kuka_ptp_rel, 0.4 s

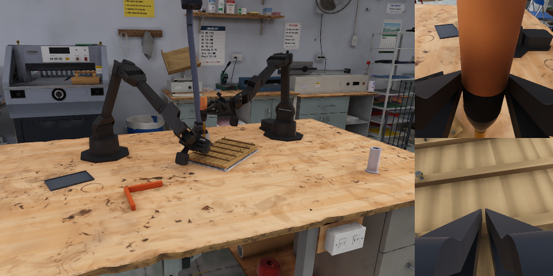R joints 42 25 106 63 57 -119, 285 -64 803, -39 66 -65, 86 51 0, 3. L joints 63 9 112 106 33 60, 199 -48 958, -11 -95 -31, -99 12 0, 30. Camera 1417 -471 1230, -90 33 -29, 34 94 1

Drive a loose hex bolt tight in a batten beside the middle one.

L: PTP_REL {A1 0.00, A2 0.10, A3 0.07, A4 -0.03, A5 -0.06, A6 0.01}
L: GRIP(19.8)
